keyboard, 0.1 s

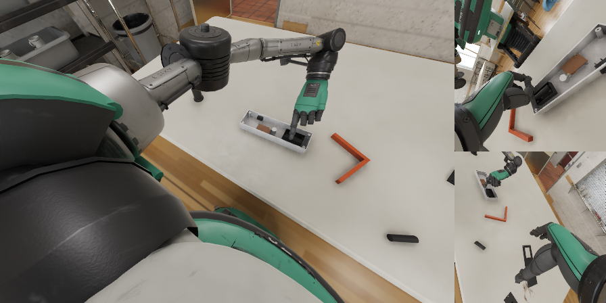R 531 176 -27, 0 100 0, -10 0 100, 96, tips 15 -12 123, 21 102 125, 4 106 125, -13 106 121, -28 104 102. L 212 419 321, 21 96 -18, 53 5 85, 0, tips 32 -78 94, 28 -106 124, 5 -40 64, -10 -38 59, -22 -37 54. Base. Head 35 54. Camera 492, -8 87 48, 100 9 0

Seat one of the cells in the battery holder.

L> d8 f2 w8 i2
